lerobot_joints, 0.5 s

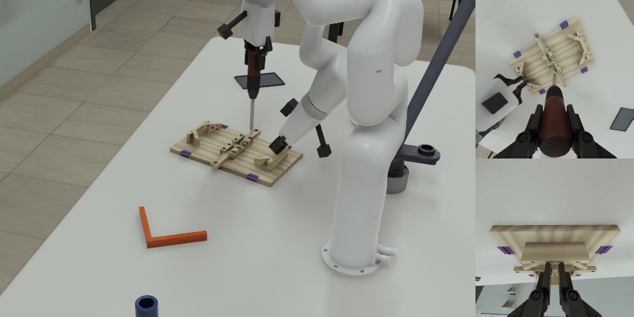R joints 35 7 36 141 -56 47 -48, 280 10 75, 53 -16 -84, 29 96 1, 11. L joints 13 7 41 104 -6 70 100, 374 -66 267, 2 1 -100, 69 -72 1, 34. Camera 65 1464 896, 19 -84 -51, -97 -24 4
{"right_j1.pos": 34.7, "right_j2.pos": 7.0, "right_j3.pos": 35.9, "right_j4.pos": 141.4, "right_j5.pos": -56.0, "right_j6.pos": 46.9, "right_j7.pos": -47.7, "right_grip.pos": 12, "left_j1.pos": 13.5, "left_j2.pos": 6.7, "left_j3.pos": 40.7, "left_j4.pos": 104.4, "left_j5.pos": -5.8, "left_j6.pos": 70.2, "left_j7.pos": 99.8, "left_grip.pos": 38}

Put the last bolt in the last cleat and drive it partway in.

{"right_j1.pos": 34.7, "right_j2.pos": 7.5, "right_j3.pos": 35.8, "right_j4.pos": 141.6, "right_j5.pos": -56.5, "right_j6.pos": 46.6, "right_j7.pos": -47.2, "right_grip.pos": 13, "left_j1.pos": 13.5, "left_j2.pos": 7.2, "left_j3.pos": 40.6, "left_j4.pos": 104.8, "left_j5.pos": -6.1, "left_j6.pos": 69.5, "left_j7.pos": 99.8, "left_grip.pos": 0}
